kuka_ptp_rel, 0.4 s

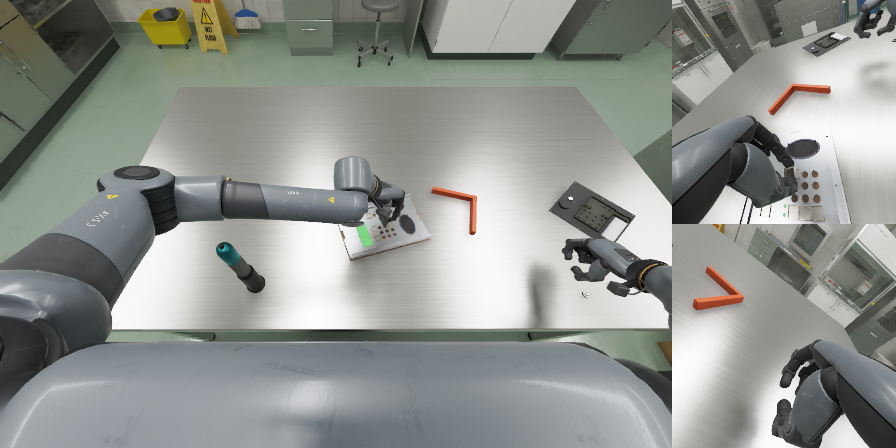R joints -52 77 5 90 -32 12 110, 346 -590 48, 9 2 -100, 99 -12 8, 5, tips 17 31 108, 25 61 109, 6 44 75, -13 40 67. L joints 60 29 -85 99 44 -43 51, 473 -143 66, -18 -11 -98, -66 75 4, 2, tips 16 -33 124, 25 -60 125, 6 -44 67, -13 -42 60. Torso joints 669. Base. Head 0 60. Camera 117 0 647, 50 0 -87, 0 -100 0

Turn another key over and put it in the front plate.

R: PTP_REL {A1 8.14, A2 1.33, A3 -4.60, A4 -14.66, A5 1.13, A6 13.49, A7 -6.73}
R: GRIP(5.1)
L: PTP_REL {A1 1.11, A2 -3.99, A3 -3.60, A4 -2.18, A5 -7.86, A6 -1.44, A7 -2.80}
L: GRIP(0.0)
SET_torso({t1 0.9})
